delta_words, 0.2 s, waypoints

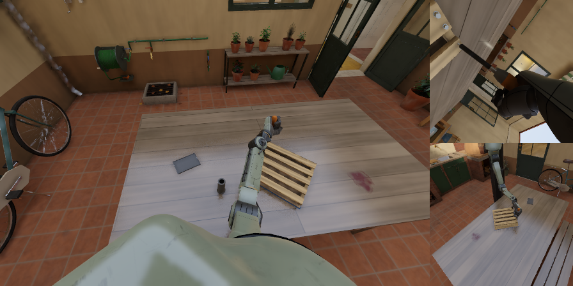R 394 633 667, 97 2 26, -26 6 96, 0, tips 44 76 123, 27 49 77, 7 48 77, -13 45 71. Base. Head 50 50. Camera 845, 0 77 64, 100 0 0

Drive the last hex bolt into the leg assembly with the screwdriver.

R near 1 tipaway 0t499502499i501507493m500507495r500501497 B500500500 E499500
